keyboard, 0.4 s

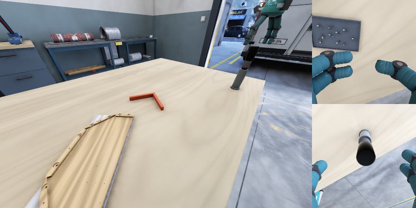R 474 47 563, 0 100 0, 96 0 27, 114, tips 0 -67 146, 12 65 147, -12 64 147. L -411 143 -121, 0 100 0, 97 0 23, 30, tips 0 24 130, 12 -23 131, -12 -23 131. Base. Head -46 36. Camera 293, 0 59 81, 100 0 0

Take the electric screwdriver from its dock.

R> d1 f57 x28 thumb 0 6 0 index 0 -13 0 middle 0 -14 0
